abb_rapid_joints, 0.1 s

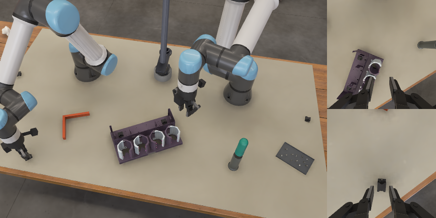R joints -23 23 109 132 90 19, 624 -510 808, -1 1 -100, 66 75 0, 33. L joints 18 -12 113 102 90 -19, 400 172 1022, 1 0 -100, 59 81 1, 35. Camera 1122 218 2011, -58 -11 -81, -19 98 0
T_ROB_R: MoveAbsJ [-22.7,23.3,109.3,132.4,90.0,18.6], vmax, fine, tool0;
T_ROB_R: g_MoveTo 33.4;
T_ROB_L: MoveAbsJ [17.7,-11.6,113.1,101.6,90.2,-18.7], vmax, fine, tool0;
T_ROB_L: g_MoveTo 34.8;

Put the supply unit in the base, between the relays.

T_ROB_R: MoveAbsJ [-22.8,24.3,109.7,133.8,90.0,21.5], vmax, fine, tool0;
